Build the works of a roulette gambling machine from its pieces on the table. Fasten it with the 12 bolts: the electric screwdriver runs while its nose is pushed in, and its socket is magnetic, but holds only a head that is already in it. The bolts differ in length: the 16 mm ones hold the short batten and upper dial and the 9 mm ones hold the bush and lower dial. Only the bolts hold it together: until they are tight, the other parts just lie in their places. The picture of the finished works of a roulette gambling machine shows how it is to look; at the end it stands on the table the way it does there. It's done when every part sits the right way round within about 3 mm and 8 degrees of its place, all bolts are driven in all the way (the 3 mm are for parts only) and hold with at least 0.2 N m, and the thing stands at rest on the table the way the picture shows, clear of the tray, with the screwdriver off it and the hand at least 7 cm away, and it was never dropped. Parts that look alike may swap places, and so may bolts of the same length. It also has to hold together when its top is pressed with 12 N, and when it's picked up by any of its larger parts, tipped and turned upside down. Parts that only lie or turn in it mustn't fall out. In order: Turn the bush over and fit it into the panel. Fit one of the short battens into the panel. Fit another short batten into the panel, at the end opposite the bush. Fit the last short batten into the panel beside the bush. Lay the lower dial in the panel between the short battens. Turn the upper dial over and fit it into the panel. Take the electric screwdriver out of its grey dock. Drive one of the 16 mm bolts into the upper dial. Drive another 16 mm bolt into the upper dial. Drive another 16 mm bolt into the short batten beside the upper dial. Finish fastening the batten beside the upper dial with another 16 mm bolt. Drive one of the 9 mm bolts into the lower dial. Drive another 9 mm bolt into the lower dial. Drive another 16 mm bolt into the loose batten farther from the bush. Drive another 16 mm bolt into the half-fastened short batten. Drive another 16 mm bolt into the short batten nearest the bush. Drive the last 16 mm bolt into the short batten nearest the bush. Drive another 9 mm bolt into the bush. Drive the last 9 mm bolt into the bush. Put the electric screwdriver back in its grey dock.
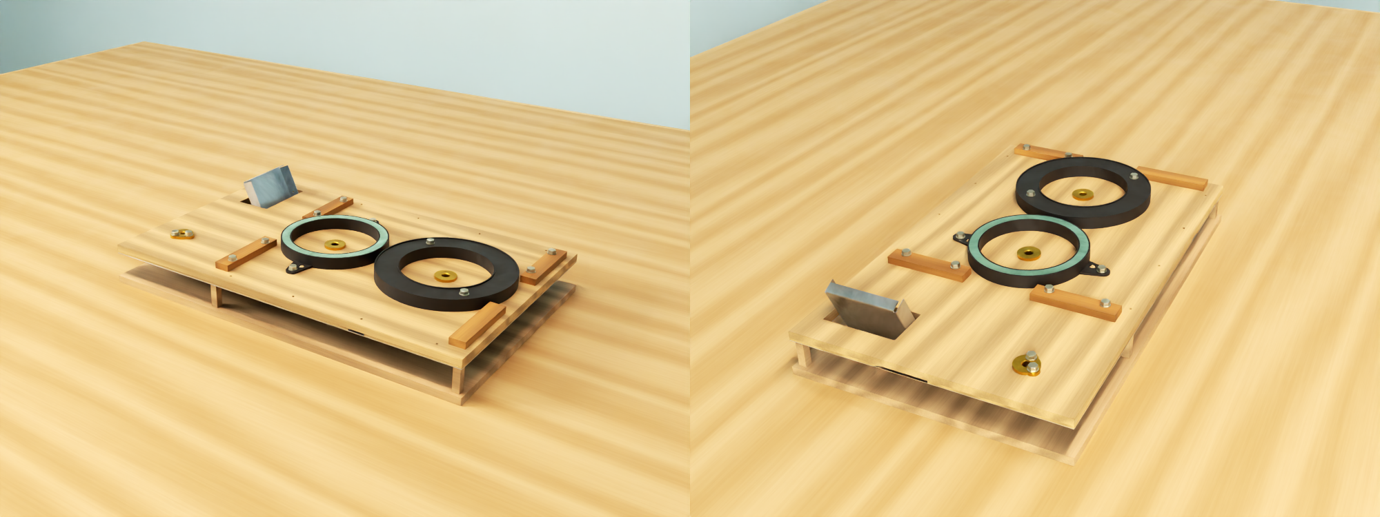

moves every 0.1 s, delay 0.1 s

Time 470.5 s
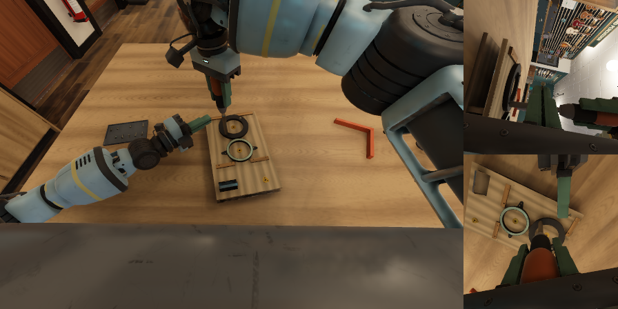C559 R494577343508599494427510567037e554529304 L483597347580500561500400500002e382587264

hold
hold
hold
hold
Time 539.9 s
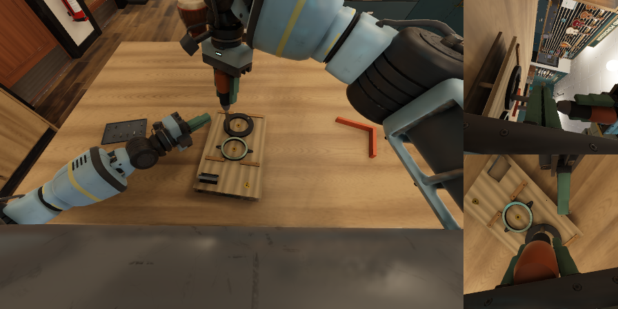C559 R498577340497599488425506566036e561537301 L484596342579500561500400500002e383589258

R501500499
R502499499
R502499500498500500514
R501500500498500500513
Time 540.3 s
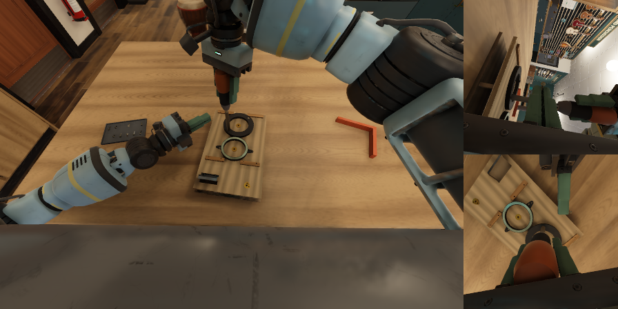C559 R498577340498599488425506566039e561536301 L484596342579500561500400500002e383589257

hold
R500500499
hold
R500498500
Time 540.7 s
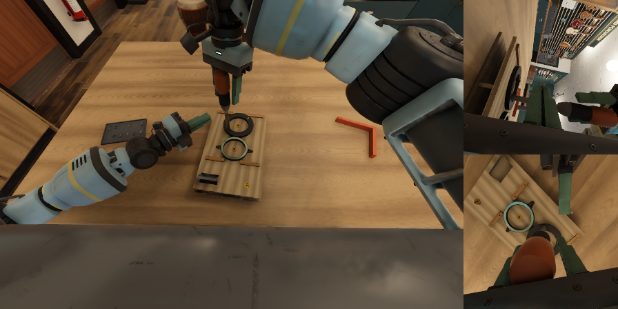C559 R498577339498599486425507566050e560536301 L484596342579500561500400500002e383589257

R499497499
R499496499e500492500
R499495500
hold
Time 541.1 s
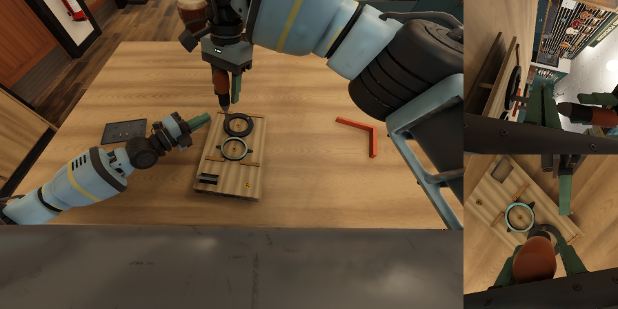C559 R498575339498599487425507566050e560534301 L484596342579500561500400500002e383590257

hold
R500500500
hold
hold
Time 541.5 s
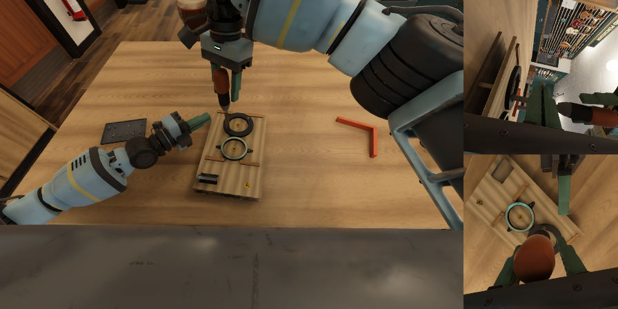C559 R498574339498599486425507566050e560533300 L484596342579500561500400500002e383589257

hold
hold
hold
hold
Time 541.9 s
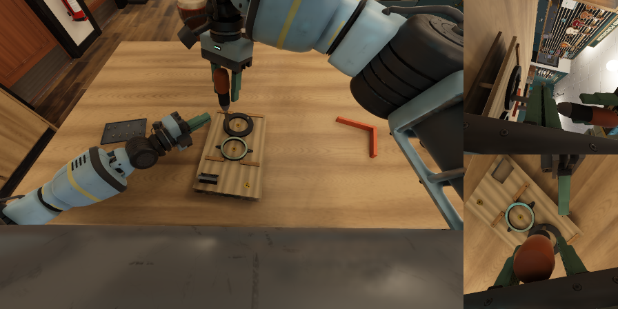C559 R498574339498599486425507566050e560533300 L484596342579500561500400500002e383589257

hold
hold
hold
hold
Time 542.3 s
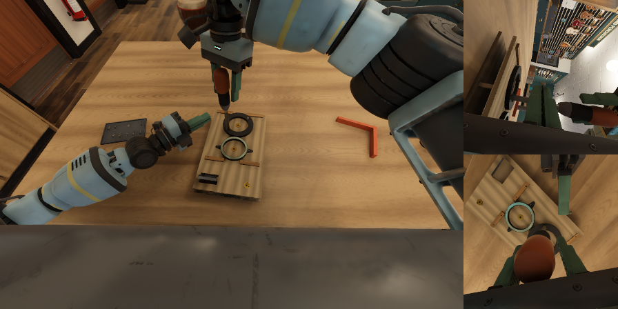C559 R498574339498599486425507566050e560533300 L484596342579500561500400500002e383589257

R500500500501502500500
R500500500501505499500
R500500500502509498505
R499500499504515496500
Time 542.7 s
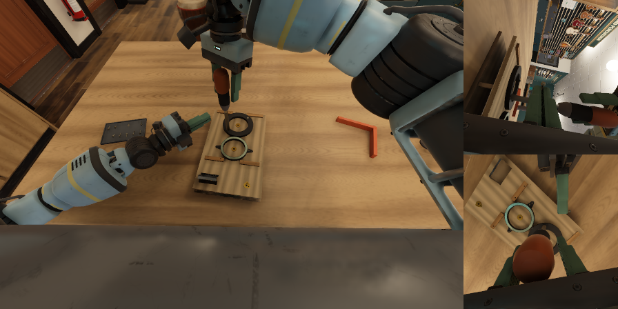C559 R498574339499599489433507574055e560533300 L484596342579500561500400500002e383589257

R499500499505522495497e502493499
R498500498507527495500
R498500498508528495500
R499501498506525496500
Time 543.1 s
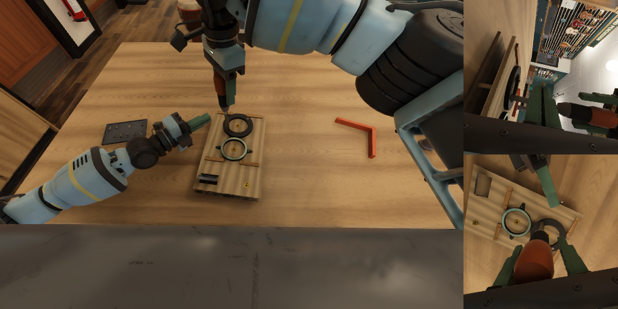C559 R496572336503600498463503593052e559528298 L482594339579500561500400500002e381586255

R499499499505520497500
R499500500504513498500
R500500500502507499500
hold
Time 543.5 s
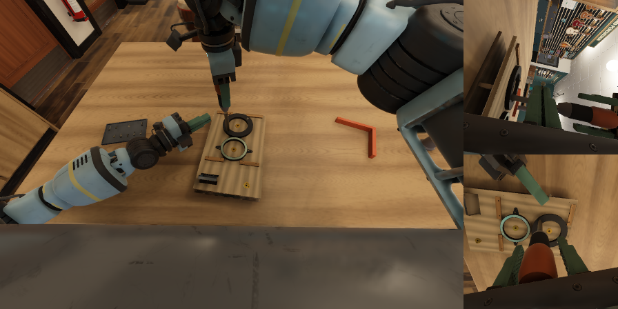C559 R497575339507600503484498599052e561531300 L484597342579500561500400500002e383589258

hold
hold
hold
hold
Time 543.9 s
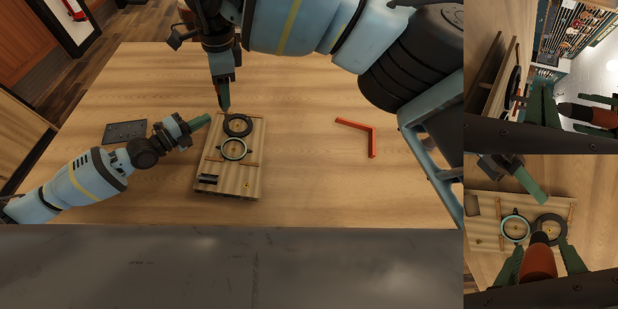C559 R497575339507600503484499599052e561531300 L484597342579500561500400500002e383589258

hold
hold
R499501499501500499500
R498502499
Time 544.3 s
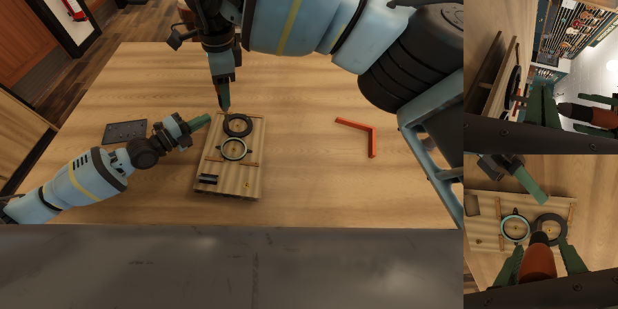C559 R497575338507600503484498599052e561530300 L484597342579500561500400500002e383589258

R497502498
R498502499
hold
hold
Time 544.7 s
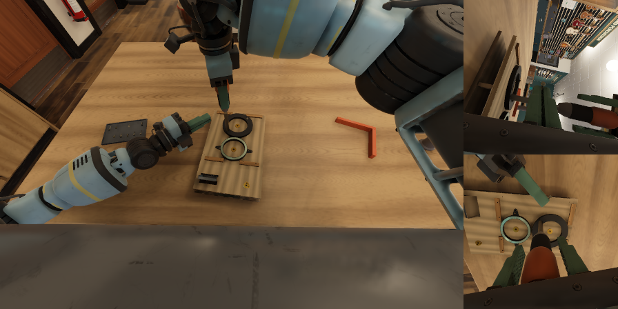C559 R496576338507600503484498599052e560531300 L484597342579500561500400500002e383589258

hold
hold
hold
R500501499
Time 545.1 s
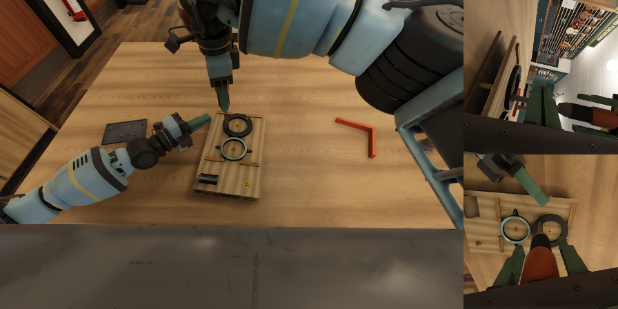C559 R496576338507600503484498599052e560531300 L484597342579500561500400500002e383589258

R500502500
R500503500
R500503500
R500503500
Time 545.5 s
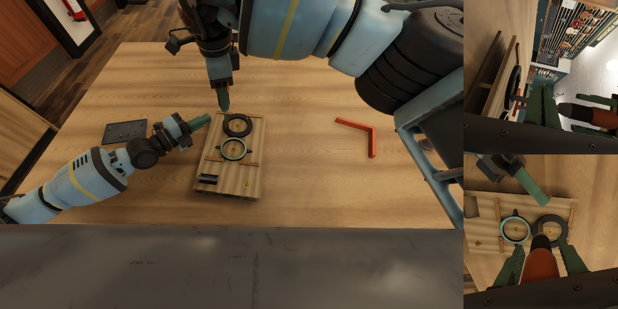C559 R496577338507600503484498599052e560531300 L484597342579500561500400500002e383589258

R499503500
R500503500
R500500500
hold
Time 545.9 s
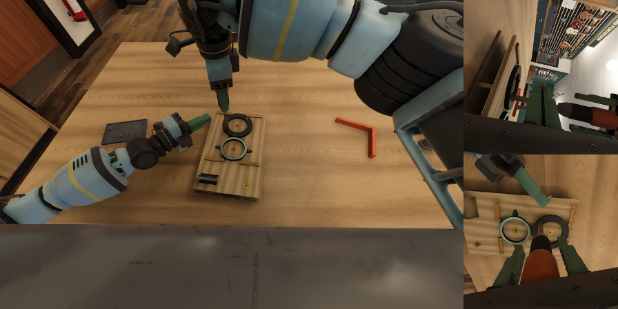C559 R494574335507600503484498599052e558528298 L482594339579500561500400500002e381586255

hold
hold
hold
hold
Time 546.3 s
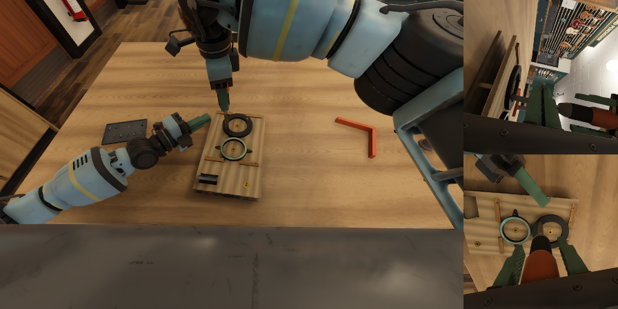C559 R496577338507600503484498599052e560531301 L484597342579500561500400500002e383589258

R500500500500500500460
R500500500500500500460
R500500500500500500460
R500500500500500500490
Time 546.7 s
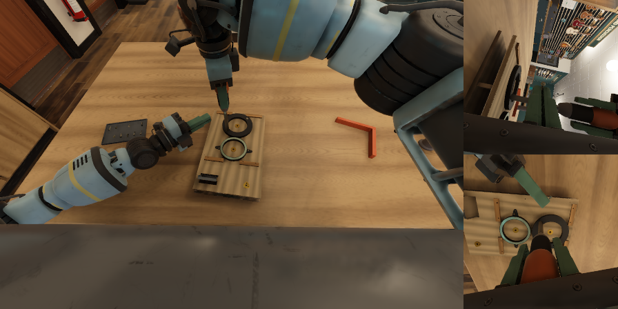C559 R496577338508600504484498599037e560531300 L484597342579500561500400500002e383589258

R499499500500500500490
R499499500500500500490
hold
hold
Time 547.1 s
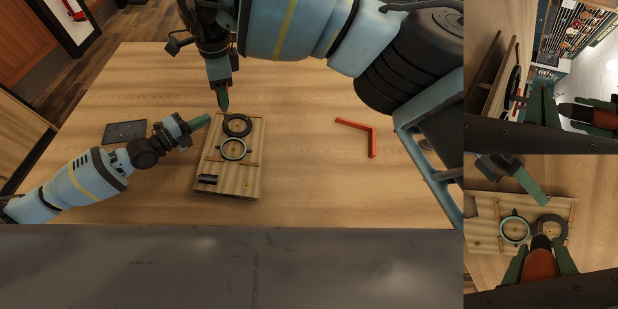C559 R496577338509600504484498599037e560531300 L484597342579500561500400500002e383589258

R499501500
hold
R499500500
hold
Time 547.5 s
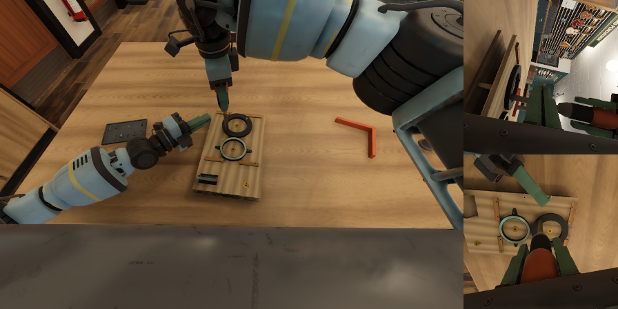C559 R496577338509600504484498599037e559531300 L484597342579500561500400500002e383589258

hold
hold
hold
hold
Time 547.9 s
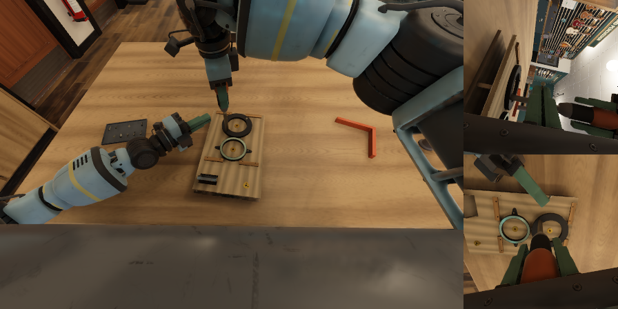C559 R496577338509600504484498599037e559531300 L484597342579500561500400500002e383589258

hold
hold
hold
hold
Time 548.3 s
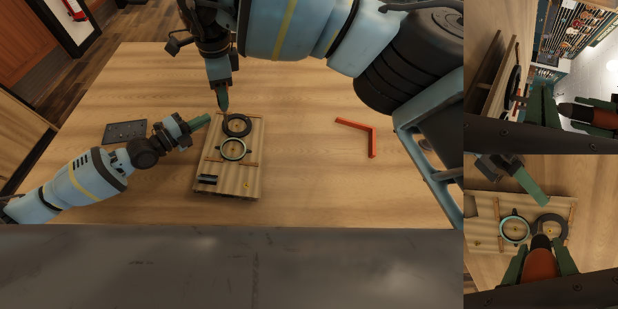C559 R496577338509600504484498599037e560531300 L484597342579500561500400500002e383589258

R499501500
R499500500
hold
hold
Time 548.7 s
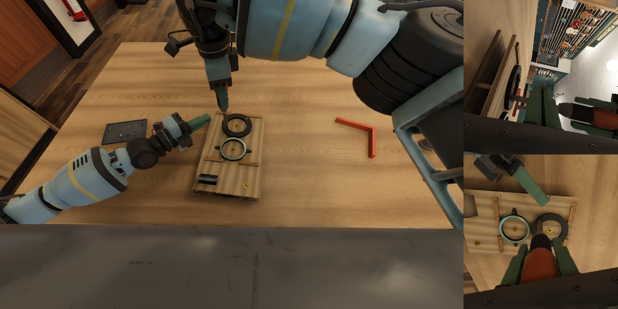C559 R496577338509600504484498599037e559531300 L484597342579500561500400500002e383589258

hold
hold
hold
hold
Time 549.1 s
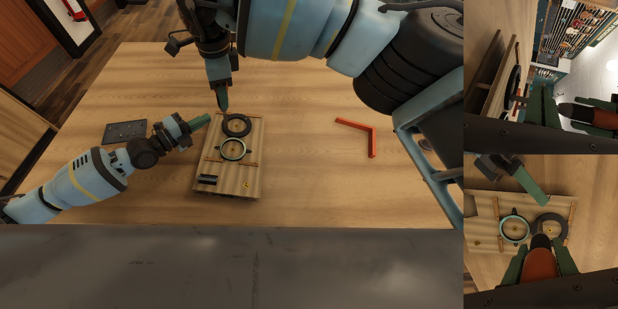C559 R496577338509600504484498599037e559531300 L484597342579500561500400500002e383589258

hold
hold
hold
hold
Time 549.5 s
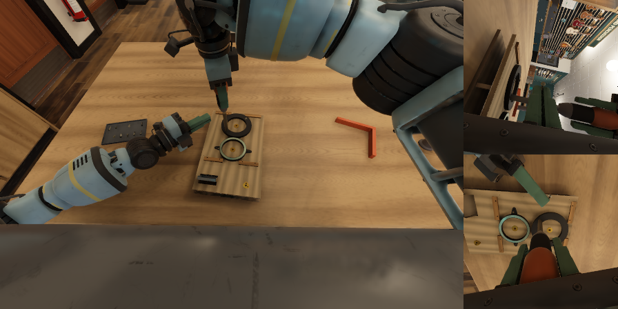C559 R496577338509600504484498599037e559531300 L484597342579500561500400500002e383589258

hold
hold
hold
hold
